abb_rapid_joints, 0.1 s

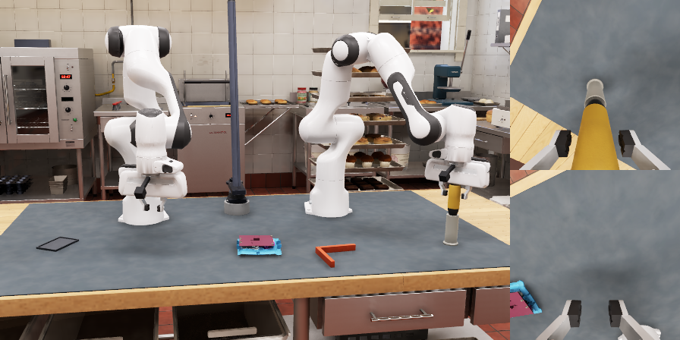R joints 11 -1 -4 148 0 34 27, 500 -310 170, 0 0 -100, -34 -94 0, 30. L joints -4 9 -31 135 13 38 -97, 477 654 172, 3 -5 -100, -78 -63 0, 52. Camera 2123 -259 612, -97 15 -20, 15 99 0
T_ROB_R: MoveAbsJ [10.9,-1.3,-4.5,147.8,-0.4,33.6,26.6], vmax, fine, tool0;
T_ROB_R: g_MoveTo 30.0;
T_ROB_L: MoveAbsJ [-4.1,9.5,-31.3,134.7,13.1,37.9,-96.8], vmax, fine, tool0;
T_ROB_L: g_MoveTo 52.3;

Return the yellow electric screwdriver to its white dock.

T_ROB_L: MoveAbsJ [-4.1,9.5,-31.3,134.7,13.2,37.8,-96.8], vmax, fine, tool0;
T_ROB_L: g_MoveTo 59.7;
